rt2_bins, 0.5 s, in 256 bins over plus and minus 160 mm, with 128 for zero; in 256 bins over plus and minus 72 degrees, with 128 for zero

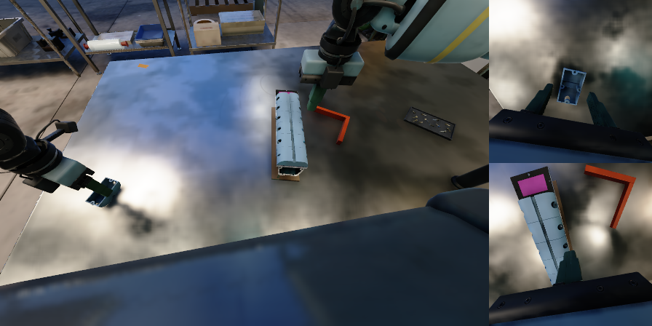R 528 -247 912, 1 0 -100, -25 -97 0, 0. L 436 343 810, -1 0 -100, -47 -88 1, 66. Base. Camera 210 -11 1200, 51 -9 -85, -17 -99 0

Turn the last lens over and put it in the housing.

0 128 128 128 128 128 128 254 128 128 107 129 127 128 102 128 128 128
